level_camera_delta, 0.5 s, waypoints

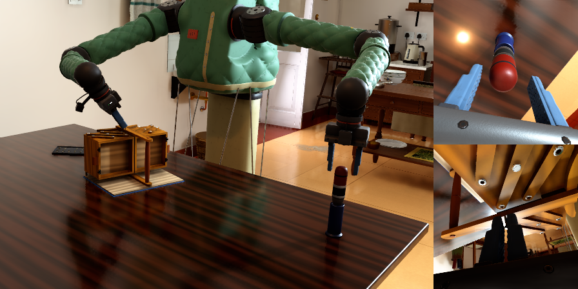R -303 430 1733, 49 82 28, -48 0 88, 6. L 371 431 1355, 0 100 0, 93 0 -38, 59. Camera 631, 1 27 96, 100 -5 0

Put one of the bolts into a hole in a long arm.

R504509496499500500494 L500499501500500500500
